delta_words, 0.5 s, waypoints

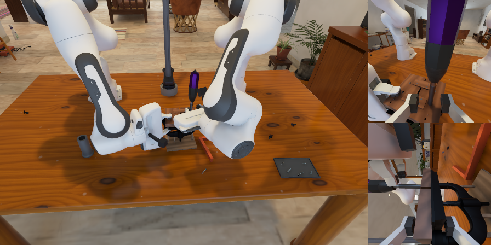R -54 536 662, 89 0 47, 0 100 0, 44. L 41 464 655, -43 15 89, 90 0 44, 33. Camera 669, 1 63 78, 100 -1 0

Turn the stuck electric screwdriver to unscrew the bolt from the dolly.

R tipaway 0 open 1 L left 3 down 1 away 19 tipnear 1 tipleft 4 close 3
